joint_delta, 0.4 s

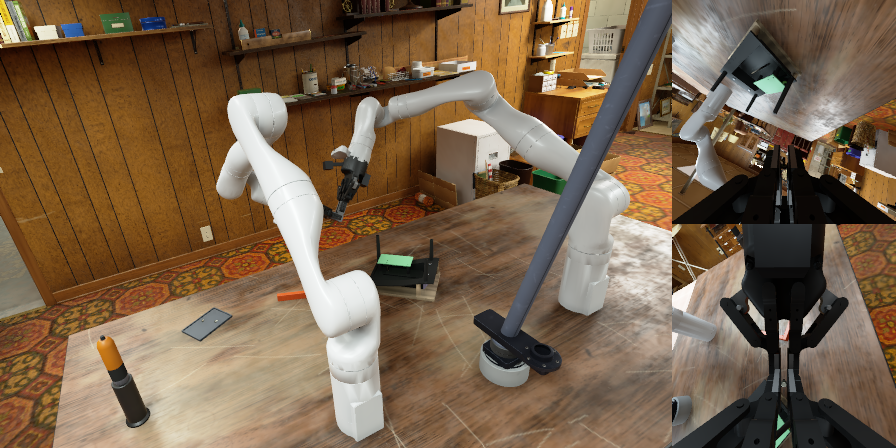R joints 6 60 -45 52 -4 74 50, 556 85 220, -32 59 -75, 91 -3 -41, 6. L joints -1 51 7 79 -58 89 108, 548 118 199, -26 -83 -50, 92 -4 -40, 8. Camera -446 567 708, 82 -37 -44, -45 -89 -9

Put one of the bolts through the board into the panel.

R508476523486499525432494 L490493528504510513446501
